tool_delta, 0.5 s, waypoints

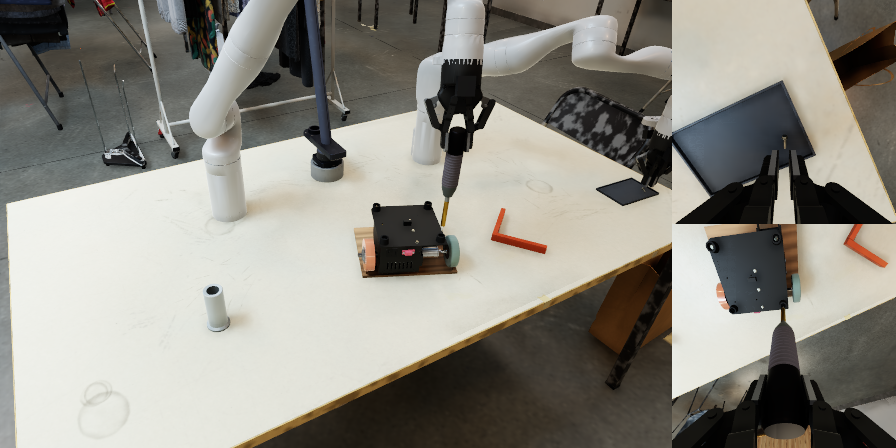R 240 445 900, 0 94 -34, 100 -1 -2, 33. L 907 737 1253, 0 100 0, 100 0 1, 10. Camera 787, 1 59 81, 100 -1 0

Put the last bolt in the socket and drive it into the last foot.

R500500499500500500490 L500500506500500499500
